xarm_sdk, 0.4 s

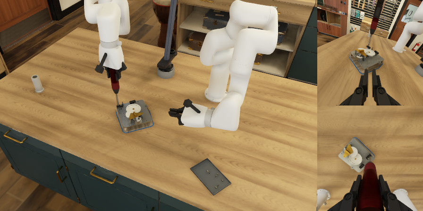R 422 -71 1018, 0 -1 -100, 0 -100 1, 36. L 404 222 878, 1 -98 -19, -96 -7 27, 8. Camera 1240 533 1739, -67 -31 -68, -43 90 0
right.set_servo_cartesian([422.3, -71.0, 1018.0, 179.7, 0.2, 0.1])
right.set_gripper_position(344)
left.set_servo_cartesian([403.6, 222.0, 878.1, 126.2, -70.8, -33.9])
left.set_gripper_position(77)

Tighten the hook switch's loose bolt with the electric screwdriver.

right.set_servo_cartesian([422.4, -71.0, 1019.0, 179.8, 0.1, 0.1])
right.set_gripper_position(194)
left.set_servo_cartesian([403.7, 222.0, 878.2, 126.2, -70.8, -33.9])
left.set_gripper_position(86)
